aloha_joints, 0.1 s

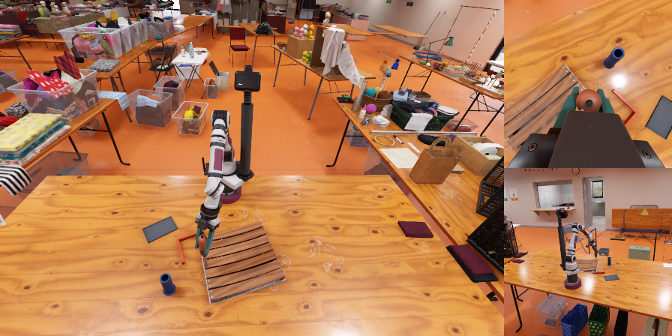R joints -41 23 105 -30 36 33, 390 279 185, 41 11 -91, 26 -97 0, 34. Camera 667 728 979, -61 -50 -62, -66 75 5
[-0.716, 0.406, 1.829, -0.527, 0.624, 0.568, 0.43]

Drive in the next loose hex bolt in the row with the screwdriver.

[-0.716, 0.415, 1.829, -0.527, 0.619, 0.574, 0.00]
